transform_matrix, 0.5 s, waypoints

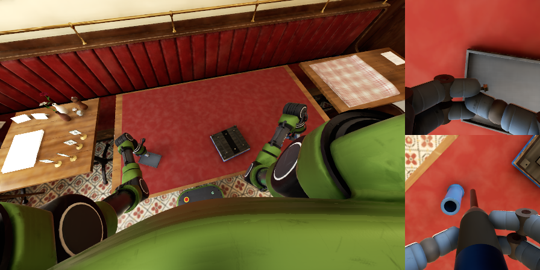R 327 -569 1000, 1 3 -100, 59 81 3, 18, tips 0 -16 127, 12 22 131, -12 15 130. L 498 342 790, 12 23 -97, -46 -85 -25, 0, tips 0 2 127, 12 -2 129, -12 -3 130. Base. Camera 94 -15 1737, 43 -10 -90, -23 -97 0
right matrix: -0.807 0.591 0.014 0.327 0.591 0.806 0.026 -0.569 0.004 0.029 -1.000 1.000; gripper: 0.018; thumb: 0.000 -0.016 0.127; index: 0.012 0.022 0.131; middle: -0.012 0.015 0.130
left matrix: 0.881 -0.457 0.118 0.498 -0.472 -0.852 0.225 0.342 -0.003 -0.254 -0.967 0.790; gripper: 0.000; thumb: 0.000 0.002 0.127; index: 0.012 -0.002 0.129; middle: -0.012 -0.003 0.130
base: 0.000 0.000 0.000

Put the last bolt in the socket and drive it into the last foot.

right matrix: -0.708 0.706 0.013 0.324 0.706 0.708 0.016 -0.626 0.002 0.020 -1.000 1.006; gripper: 0.003; thumb: 0.000 -0.004 0.120; index: 0.012 0.007 0.125; middle: -0.012 0.007 0.125
left matrix: 0.881 -0.457 0.118 0.498 -0.472 -0.852 0.225 0.342 -0.002 -0.254 -0.967 0.790; thumb: 0.000 -0.002 0.124; index: 0.012 0.001 0.127; middle: -0.012 0.001 0.127
